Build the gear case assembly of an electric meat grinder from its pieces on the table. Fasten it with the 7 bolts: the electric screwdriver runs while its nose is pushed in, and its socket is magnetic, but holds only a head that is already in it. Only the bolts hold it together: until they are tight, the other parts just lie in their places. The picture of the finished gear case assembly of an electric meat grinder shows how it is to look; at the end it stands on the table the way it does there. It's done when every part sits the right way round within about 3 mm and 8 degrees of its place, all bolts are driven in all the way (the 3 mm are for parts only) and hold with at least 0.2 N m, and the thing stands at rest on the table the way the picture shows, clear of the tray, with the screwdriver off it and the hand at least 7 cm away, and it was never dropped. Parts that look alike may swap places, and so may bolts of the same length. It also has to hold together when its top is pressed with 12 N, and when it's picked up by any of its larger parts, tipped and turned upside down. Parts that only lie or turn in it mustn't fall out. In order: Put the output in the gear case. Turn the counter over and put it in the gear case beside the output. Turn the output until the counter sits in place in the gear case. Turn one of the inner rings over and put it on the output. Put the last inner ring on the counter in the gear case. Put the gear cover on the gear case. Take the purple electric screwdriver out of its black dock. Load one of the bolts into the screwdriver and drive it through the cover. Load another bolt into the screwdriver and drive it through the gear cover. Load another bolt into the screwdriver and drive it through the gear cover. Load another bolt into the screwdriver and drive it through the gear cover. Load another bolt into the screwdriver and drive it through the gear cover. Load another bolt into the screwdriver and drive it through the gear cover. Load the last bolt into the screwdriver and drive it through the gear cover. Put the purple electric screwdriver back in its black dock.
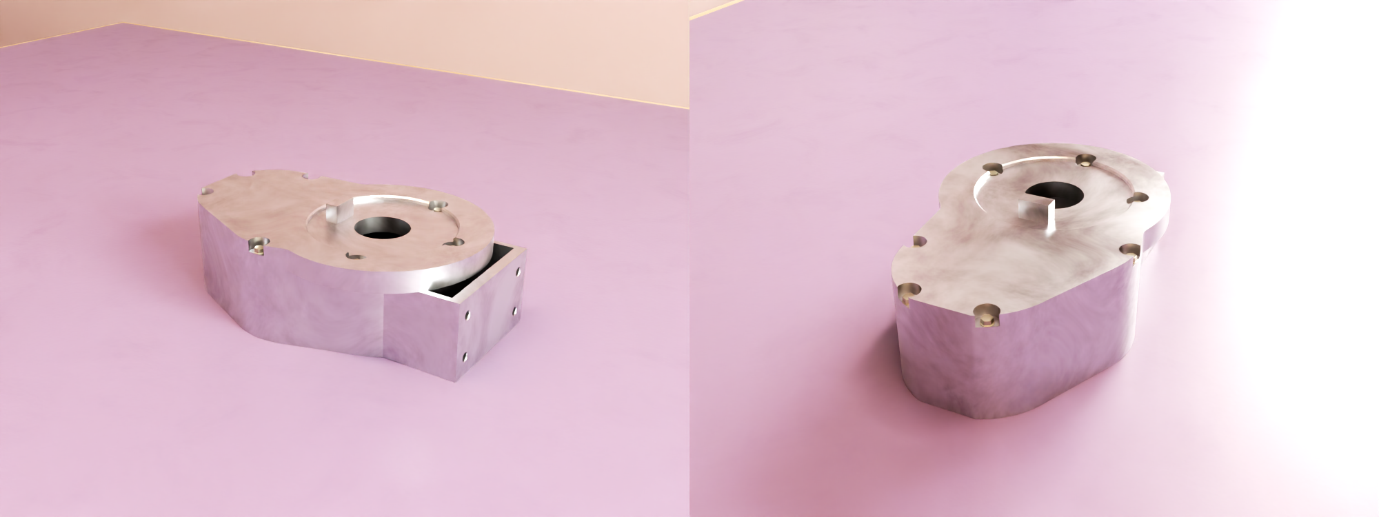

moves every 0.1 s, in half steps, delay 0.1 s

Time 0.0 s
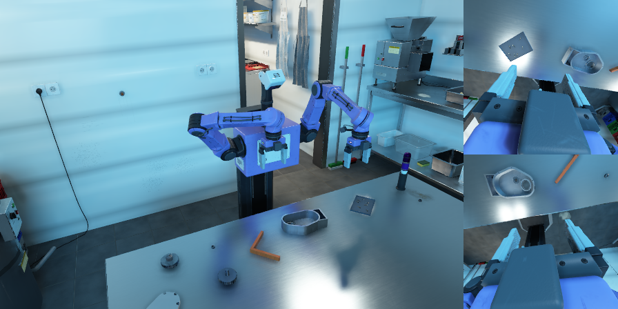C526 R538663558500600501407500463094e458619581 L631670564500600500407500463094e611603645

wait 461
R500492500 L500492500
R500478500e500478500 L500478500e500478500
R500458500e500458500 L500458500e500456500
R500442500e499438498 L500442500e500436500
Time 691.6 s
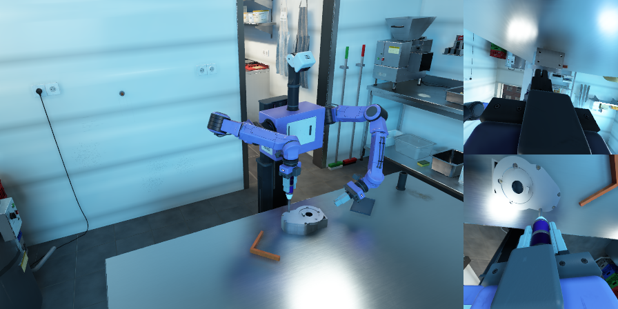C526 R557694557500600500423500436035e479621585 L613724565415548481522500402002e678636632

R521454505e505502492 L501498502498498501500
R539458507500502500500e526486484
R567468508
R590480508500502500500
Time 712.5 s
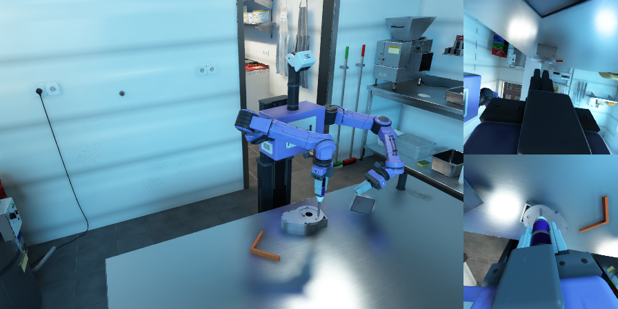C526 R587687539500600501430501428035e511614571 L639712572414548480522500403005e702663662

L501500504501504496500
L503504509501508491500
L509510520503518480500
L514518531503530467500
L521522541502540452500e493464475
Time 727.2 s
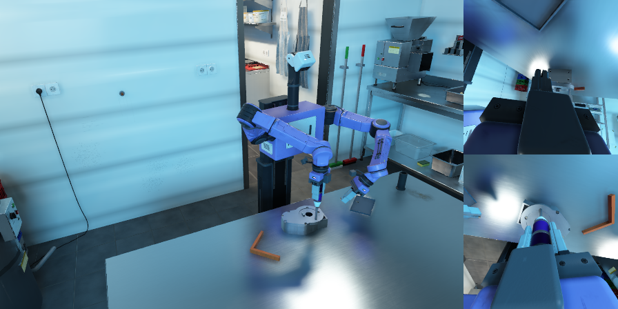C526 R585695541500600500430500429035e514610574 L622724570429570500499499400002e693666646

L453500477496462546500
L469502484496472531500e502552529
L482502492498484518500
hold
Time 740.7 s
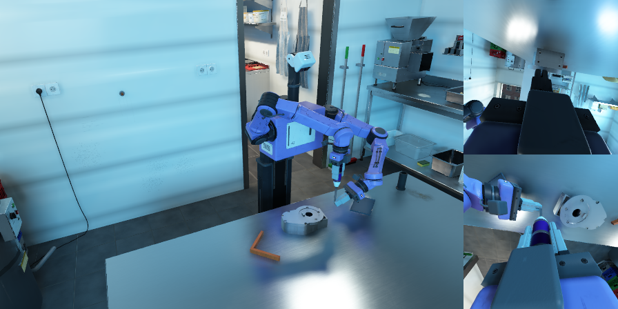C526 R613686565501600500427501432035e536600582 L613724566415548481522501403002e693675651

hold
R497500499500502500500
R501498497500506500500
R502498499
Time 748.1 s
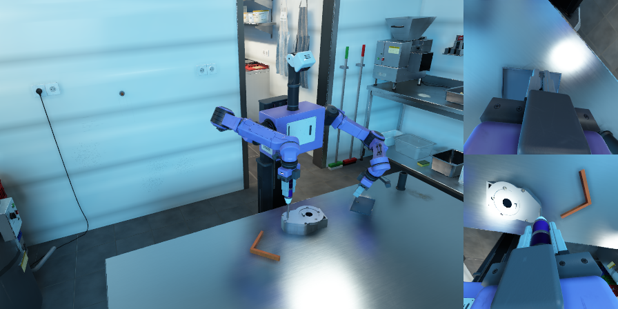C526 R552687538500600500427500432035e485614585 L650732594467590529564499577009e693685658

L499504503
hold
L501500502500502500500
L501500502
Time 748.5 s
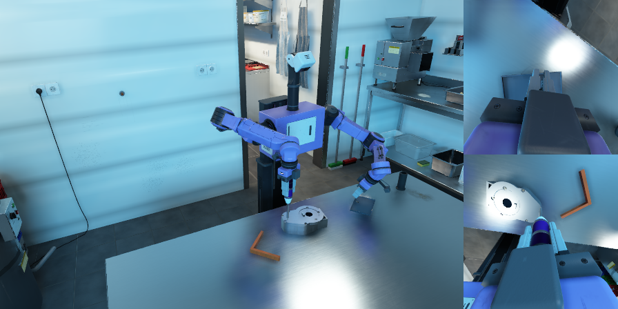C526 R552687538500600500427500432035e485614585 L650733595467588533571500570009e692684656

hold
hold
hold
hold
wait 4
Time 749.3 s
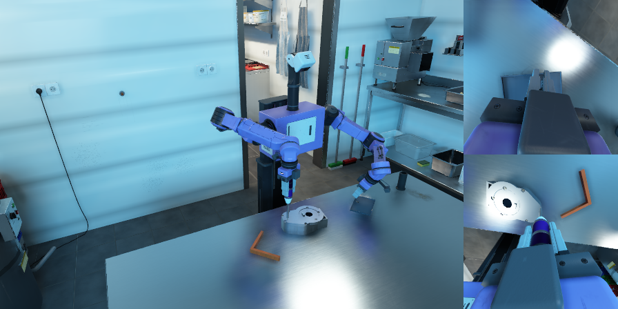C526 R552687538500600500427500432035e485614585 L650733595467588533571500570009e692684656

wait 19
L500500500
R498500505 L500504500
R493502509 L502510499500502500500
R490508512 L502520499500504500500
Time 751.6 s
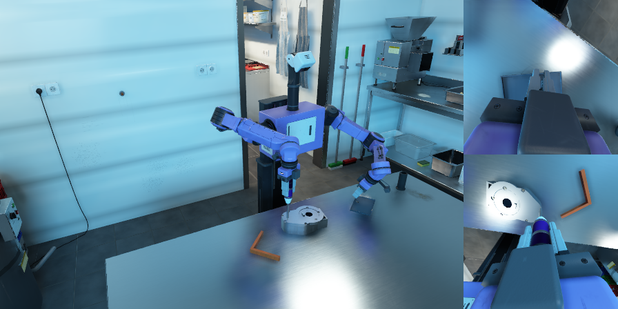C526 R552687538500600500427500432035e484614586 L650733595467588533571500570009e692685656

R490514512 L500528500500506500500
R493516509 L501530502
R496514506 L501528502500504500500
R499508503 L501520502e492516503
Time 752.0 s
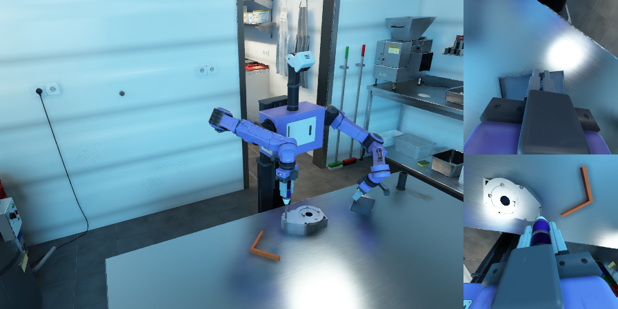C526 R550690540501600500427500432035e482616586 L650738595468588534573500568009e691687656

R500504500 L500512500
hold
R501500502 L501502502500500500503
L501502502500500500503
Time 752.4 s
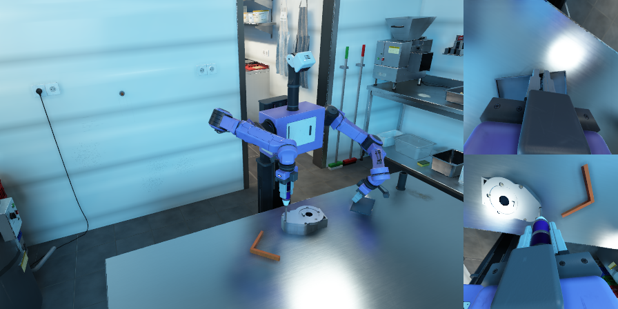C526 R550691540500600500427500432035e482616586 L650740595469588535574500568009e690688656

R499498503 L501502502500500500488
hold
R496498499 L501502502
R499498498
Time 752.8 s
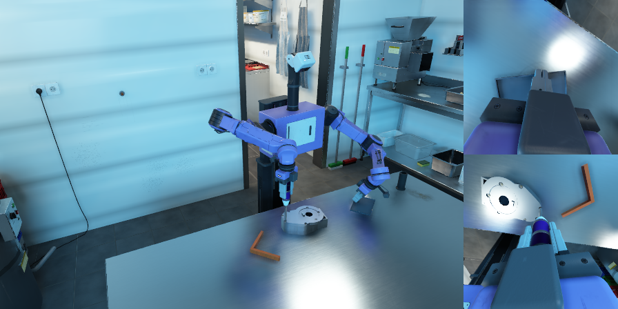C526 R550691540501600500427500432035e482616586 L650740595468588534574500568002e690688656

R501498496
R506498498
R505498502
R505498507
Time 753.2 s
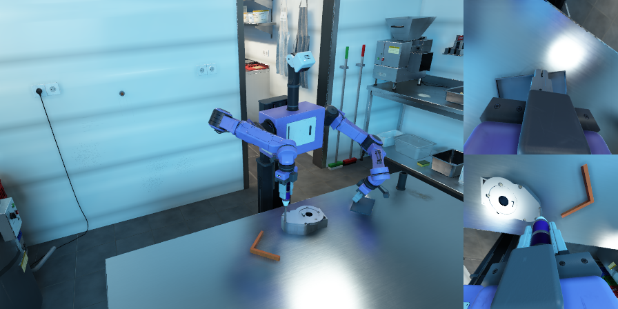C526 R550691540500600500427500432035e483616586 L650740595469588535574500568002e690688656

R500498506
R499500503
R498502501
R499504498
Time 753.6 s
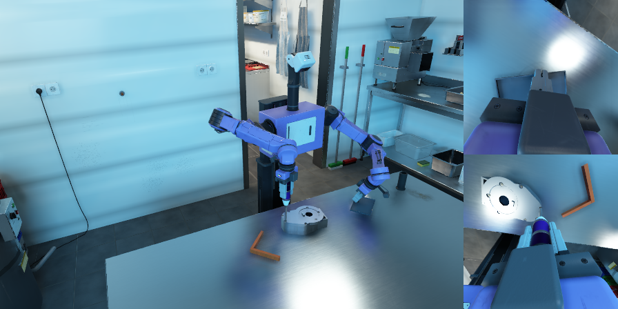C526 R550691540501600500427500432035e482616586 L650740595469588535574500568002e690688656

hold
hold
hold
hold
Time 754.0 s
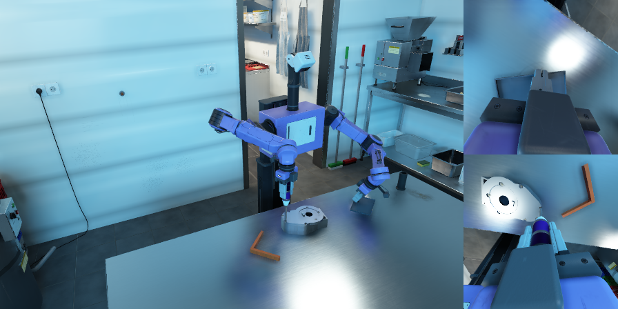C526 R550691540501600500427500432035e482616586 L650740595469588535574500568002e690688656

hold
R500502500
R500498500
R498494501
R499492498e496504499
R500492500
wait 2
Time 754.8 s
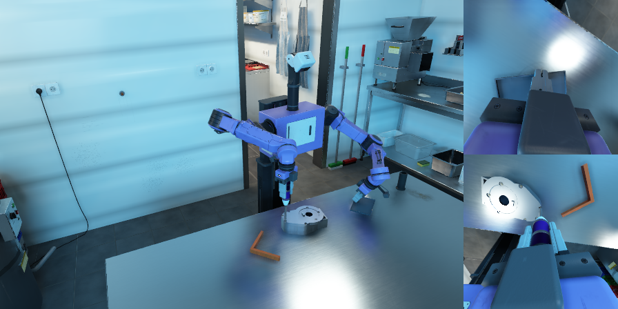C526 R550691540500600500427500432035e482617586 L650740595469588535574500568002e690688656

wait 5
R502498499
R502500499
hold
R501500502
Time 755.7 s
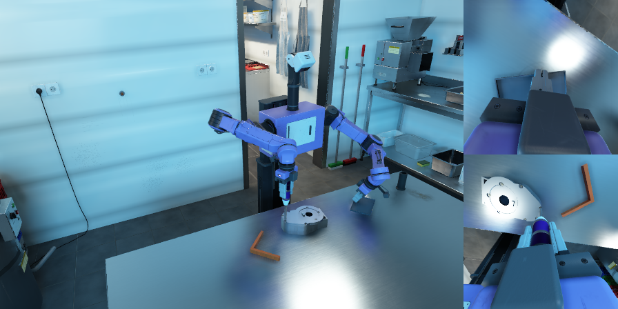C526 R550691540500600500427500432035e482616586 L650740595469588535574500568002e690688656

R499498503
R498498501
R499498498
R501500496
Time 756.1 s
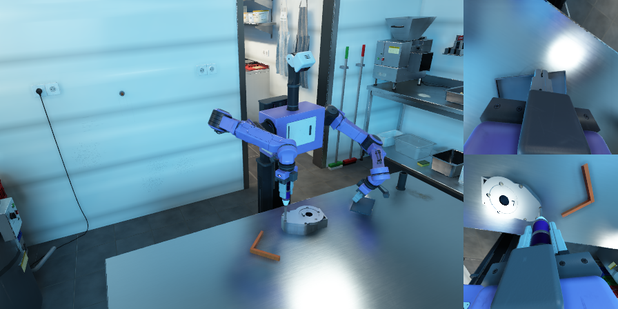C526 R550691540501600500427500432035e482617586 L650740595469588535574500568002e690688656

R505500496
R506498500
R504498505
hold
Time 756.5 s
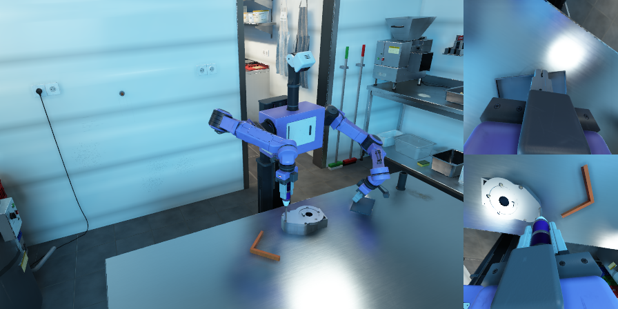C526 R551691540500600500427500432035e482616585 L650740595469588535574500568002e690688656

R498498505
R496498501
R497498497
R499500496
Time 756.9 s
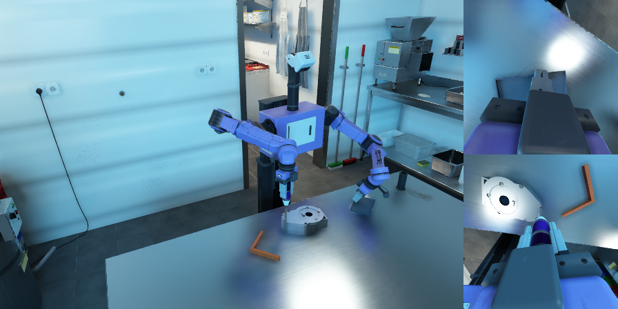C526 R550691540501600500427500432035e482617586 L650740595469588535574500568002e690688656

R502502499
R503502501
hold
hold
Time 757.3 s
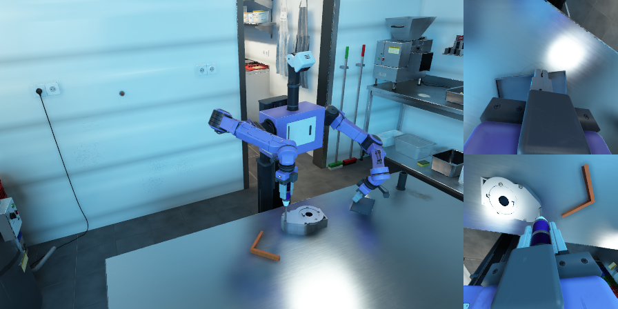C526 R550692540500600500427500432035e482616585 L650740595469588535574500568002e690688656

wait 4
R501502502
R501506502
R501508502
R500508500
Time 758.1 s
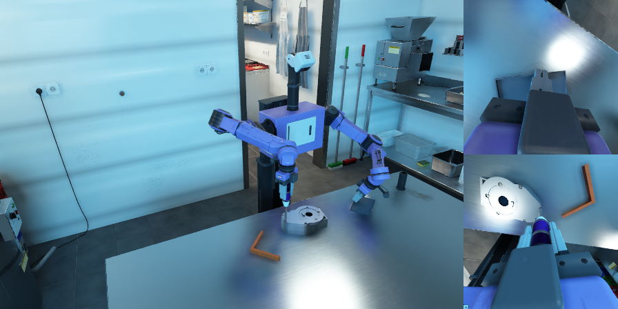C526 R550693540500600500427500432035e482617585 L650740595469588535574500568002e690688656

R500508500
R500508500
hold
R500508500
